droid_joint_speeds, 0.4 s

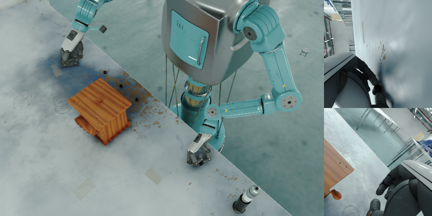R joints 36 55 -31 119 40 -68 34, 515 -269 240, 18 4 -98, 97 18 18, 3, tips 18 34 107, 18 60 108, 6 44 74. L joints -9 40 -37 111 -40 -65 35, 356 343 0, 22 68 -70, -96 27 -4, 7, tips 16 -31 105, 18 -63 106, 6 -44 68. Torso joints 346. Base. Camera 802 579 1042, -40 -44 -80, -74 67 1

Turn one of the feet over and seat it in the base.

[0.00, 0.00, 0.00, 0.00, 0.00, 0.00, 0.00, 0.97, 0.000, 0.000, 0.000, 0.000, 0.000, 0.000, 0.000, 0.000, 0.000, 0.00, 0.00, 0.00, 0.00, 0.00, 0.00, 0.00, 0.99, 0.002, -0.006, 0.000, 0.002, 0.008, 0.000, 0.000, 0.000, -0.009, 0.000, 0.000, 0.000, 0.000]
